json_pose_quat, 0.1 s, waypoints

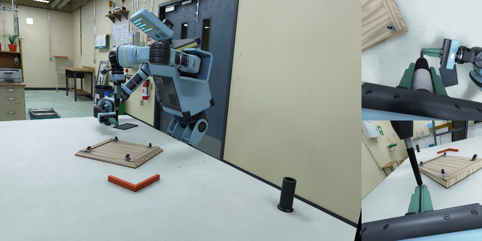R 452 90 76, -17 97 -17, 99 17 0, 2. L 450 100 234, -1 0 -100, 0 -100 0, 31. Base. Camera 966 1506 419, -55 -81 -20, -83 55 6
{"right": {"position": [0.452, 0.090, 0.076], "rotation": [0.494, -0.491, -0.585, -0.415], "gripper": 0.002}, "left": {"position": [0.450, 0.100, 0.234], "rotation": [0.000, 1.000, -0.002, -0.004], "gripper": 0.031}, "base": [0.000, 0.000, 0.000]}

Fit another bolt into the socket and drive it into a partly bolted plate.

{"right": {"position": [0.451, 0.089, 0.078], "rotation": [0.495, -0.490, -0.584, -0.417], "gripper": 0.000}, "left": {"position": [0.453, 0.098, 0.232], "rotation": [-0.001, 1.000, 0.001, -0.003], "gripper": 0.000}}
